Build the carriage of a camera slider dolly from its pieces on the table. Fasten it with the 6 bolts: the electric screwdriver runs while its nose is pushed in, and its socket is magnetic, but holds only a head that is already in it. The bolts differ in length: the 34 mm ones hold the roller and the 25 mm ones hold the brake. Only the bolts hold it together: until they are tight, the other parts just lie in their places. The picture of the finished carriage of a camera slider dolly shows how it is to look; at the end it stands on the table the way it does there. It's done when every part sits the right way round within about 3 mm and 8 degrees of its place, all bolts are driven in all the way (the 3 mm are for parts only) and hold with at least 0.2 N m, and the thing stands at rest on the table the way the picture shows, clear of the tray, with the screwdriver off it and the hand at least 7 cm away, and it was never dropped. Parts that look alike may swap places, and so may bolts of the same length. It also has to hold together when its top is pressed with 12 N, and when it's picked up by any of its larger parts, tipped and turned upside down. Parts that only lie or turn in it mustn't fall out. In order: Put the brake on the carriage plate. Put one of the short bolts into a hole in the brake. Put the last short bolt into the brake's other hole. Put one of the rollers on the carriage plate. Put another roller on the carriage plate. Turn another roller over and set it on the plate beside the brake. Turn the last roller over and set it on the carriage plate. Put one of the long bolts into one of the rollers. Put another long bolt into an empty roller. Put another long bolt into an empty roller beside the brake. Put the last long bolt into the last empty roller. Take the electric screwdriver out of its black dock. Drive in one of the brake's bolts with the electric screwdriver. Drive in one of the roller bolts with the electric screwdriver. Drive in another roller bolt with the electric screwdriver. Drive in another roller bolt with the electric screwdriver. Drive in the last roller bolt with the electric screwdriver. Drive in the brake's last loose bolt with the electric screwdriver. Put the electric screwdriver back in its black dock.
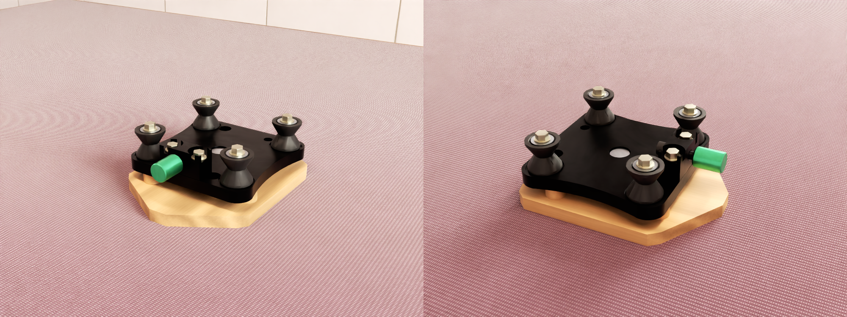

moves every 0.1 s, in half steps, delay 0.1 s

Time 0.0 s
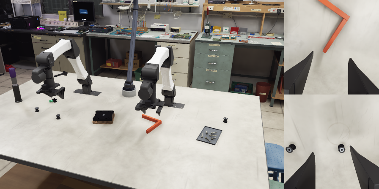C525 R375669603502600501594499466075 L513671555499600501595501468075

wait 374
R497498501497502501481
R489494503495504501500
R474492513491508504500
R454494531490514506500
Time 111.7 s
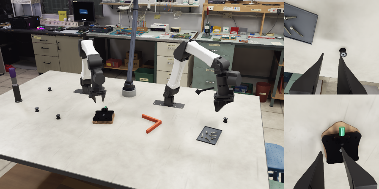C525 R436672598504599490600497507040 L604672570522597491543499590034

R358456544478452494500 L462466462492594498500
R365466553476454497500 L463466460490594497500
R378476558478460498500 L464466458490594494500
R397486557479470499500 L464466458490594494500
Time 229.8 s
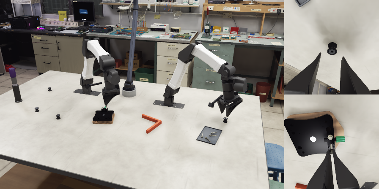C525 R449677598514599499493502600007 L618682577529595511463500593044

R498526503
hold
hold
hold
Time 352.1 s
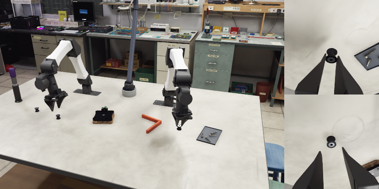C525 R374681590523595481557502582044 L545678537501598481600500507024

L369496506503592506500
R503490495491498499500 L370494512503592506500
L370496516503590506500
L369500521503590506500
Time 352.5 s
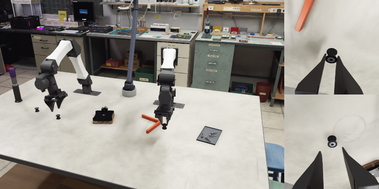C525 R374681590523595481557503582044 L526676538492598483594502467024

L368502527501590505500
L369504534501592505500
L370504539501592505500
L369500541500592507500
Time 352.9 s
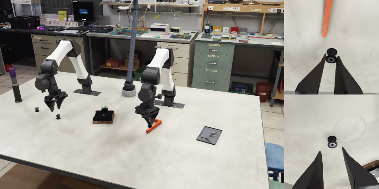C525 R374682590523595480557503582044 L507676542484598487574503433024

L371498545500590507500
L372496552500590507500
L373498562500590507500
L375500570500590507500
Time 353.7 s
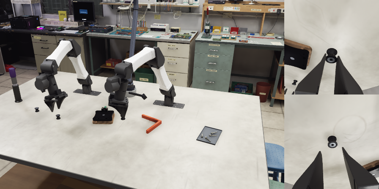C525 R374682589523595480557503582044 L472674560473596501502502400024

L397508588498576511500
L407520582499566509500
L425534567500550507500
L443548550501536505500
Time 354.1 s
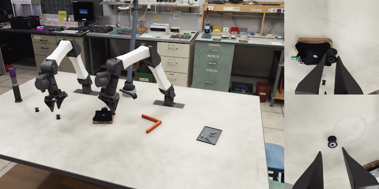C525 R374682589523595480557503582044 L458673573471595509469500405024

L465558533503524502500
L484564523
L496560514505508496500
L498550511
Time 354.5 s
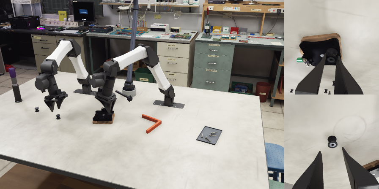C525 R374682589523595480557503582044 L453678578471595512459499409024

hold
hold
hold
hold
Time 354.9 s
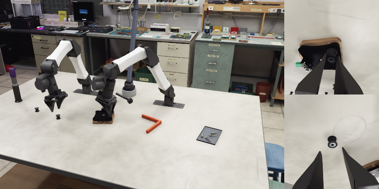C525 R374682589523595480557503582044 L454681578472595513458500409024

hold
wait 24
L496520507504506498500
L494520503502514501500
L490518501501522503500
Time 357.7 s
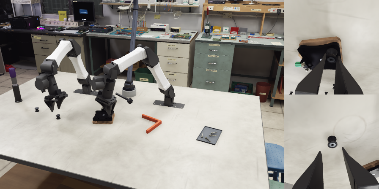C525 R374682590523595480557503582044 L453681578471595513458500409024

L490520501501522503500
L492522502502520501500
hold
hold
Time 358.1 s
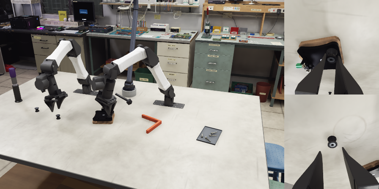C525 R374682590523595480557503582044 L453681577471595513452498412024

hold
hold
hold
hold
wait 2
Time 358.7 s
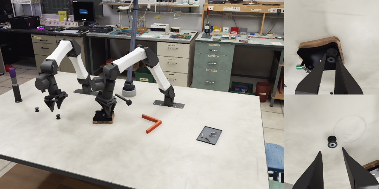C525 R374682590523595480557503582044 L453682577472595514450498413024

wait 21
L495518504504504498500
L497520505502502497500
L497522505503500495500
L498524503
L500524504503500495500
L499526506
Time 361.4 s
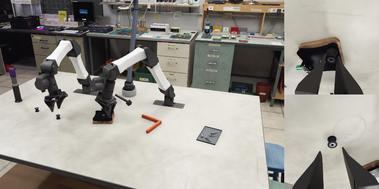C525 R374682590523595480557503582044 L453682577472595514450498413024

L500524507503500495500
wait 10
L500518504
hold
L500520504
L500522504
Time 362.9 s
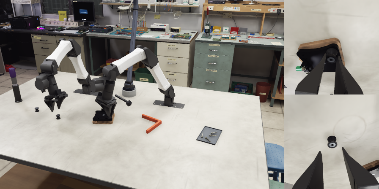C525 R374682590523595480557503582044 L453683577473595514450499413024

hold
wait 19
L500520504503500495515
L500520504503500495509
hold
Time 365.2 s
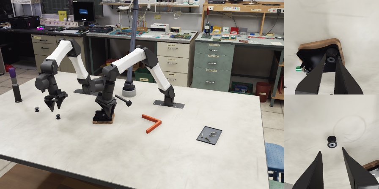C525 R374682590523595480557503582044 L453683577473595514450499413025

hold
hold
hold
hold
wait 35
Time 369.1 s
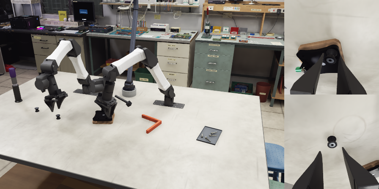C525 R374682590523595480557503582044 L453684578474595515450500413033

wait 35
L500514504502500497500
hold
hold
hold
hold
hold
hold
hold
hold
R506496494494500499494
R512518491498500496500
R518534490500502496500
R520544489
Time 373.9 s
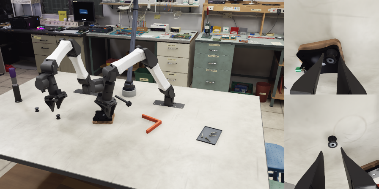C525 R374682589523595480557503582038 L453684578474595515450500413033

R524552491
R527560493504500493500
R525562496
R523558500506500494500
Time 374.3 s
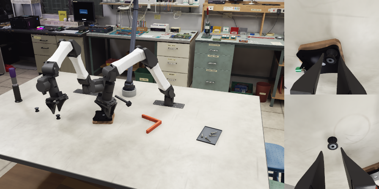C525 R376686588524595480557503582038 L453684578474595515450500413033

R521548501506500494500
R518538501
R516530500
hold
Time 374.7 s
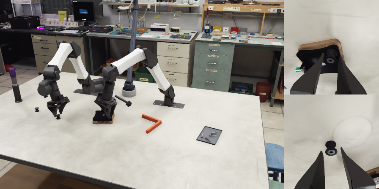C525 R378690588524595481557502582038 L453684578474595515450500413033

R514524504
hold
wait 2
R514522504505500496494
hold
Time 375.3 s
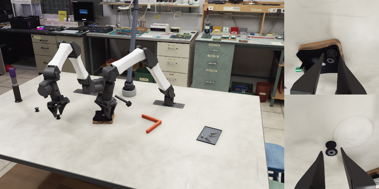C525 R378690588524595480557502582038 L453684578474595515450500413033

R513520505505500496494
hold
R511520504505502496494
hold
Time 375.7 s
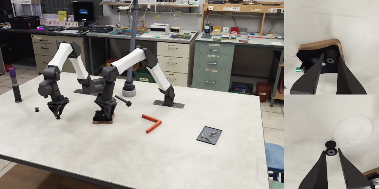C525 R378690588524595480557502582027 L453684578474595515450500413033

R511520504505502496494
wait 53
R509504505502500497500 L501500503501500498500
R505474503498500499500 L501478505499500502500
R508452502 L504458505
R513438501500502500500 L508444502
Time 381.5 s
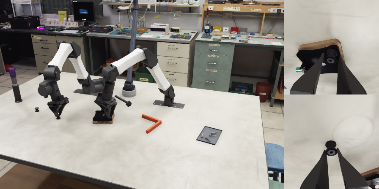C525 R378690588524595480557502582023 L453684578474595515450500413033

R526436495503502499500 L509430496497494501500
R543444481504500500500 L511416490495486501500
R570456472506496501500 L522416487493472500507
R599464466508492502500 L540424487495458497500
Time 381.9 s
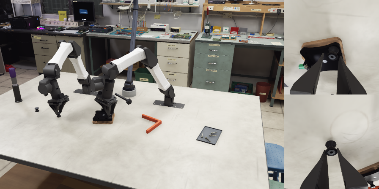C525 R379687588525595482557501582023 L454681578475595515450501413033

R622470463509486501500 L561432483496444495500
R638478467511484502500 L578436474495430497500
R644484473511484502500 L593444469493420496500
R646484481511484502500 L606456474496414495500
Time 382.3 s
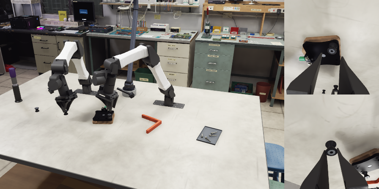C525 R393679581525595482551503586023 L457673576474596511463500407040

R644482485508484502500 L607466480496410495500
R642482488504482500500 L602474484496410495500
R634486489502482501500 L598480488495412497500
R624492487497484501500 L595482493494416499500
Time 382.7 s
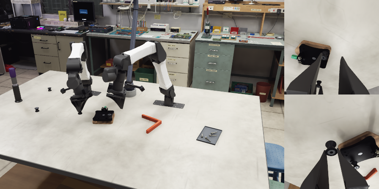C525 R417675576528595486539502592023 L473668573475597500502500400040

R601510490497486501500 L588484496495424501500
R571538502502490501500 L580486498495436501500
R542556508507496504500 L561488499494450503500
R518568508509500505500 L543492498495466501500
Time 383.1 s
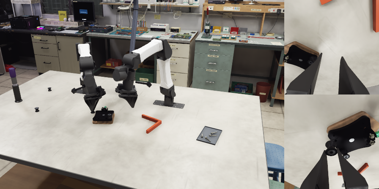C525 R434674576531594487529504596023 L486666573479597492536500407040

R503572511 L527496497495478501500
R497564510509502505500 L515496497
R497548505507502504500
hold
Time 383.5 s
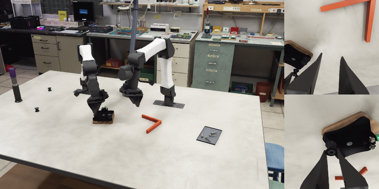C525 R437680578530595490528501596023 L491666573480597489547499412040

hold
hold
hold
hold
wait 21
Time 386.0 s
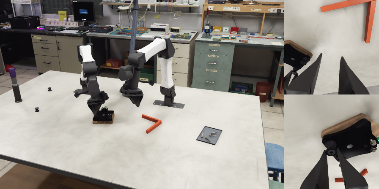C525 R437681578530595490528501596023 L491666573480597488547499412040

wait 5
R496520495500492504500
R494518490499484506500
R493520489499482506500
R493522491
R495520492
R497516494500492504500
